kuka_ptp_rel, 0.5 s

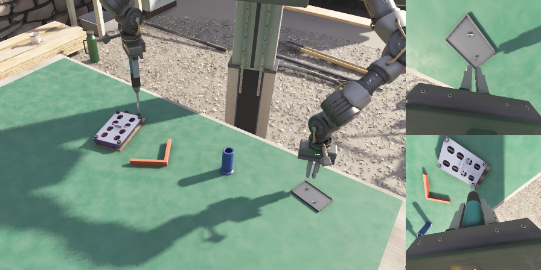R joints 82 68 -124 136 -61 -30 23, 272 -390 242, 0 0 -100, -79 -61 0, 33. L joints 53 35 -95 80 -57 -25 -51, 444 283 61, 0 0 -100, 0 -100 0, 8. Torso joints 945. Base. Camera 1385 147 926, -76 -19 -63, -25 97 2

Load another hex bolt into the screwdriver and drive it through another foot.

R: PTP_REL {A1 -4.40, A2 -1.03, A3 0.04, A4 -3.49, A5 4.23, A6 -2.04, A7 -3.73}
R: GRIP(0.0)
L: GRIP(9.1)
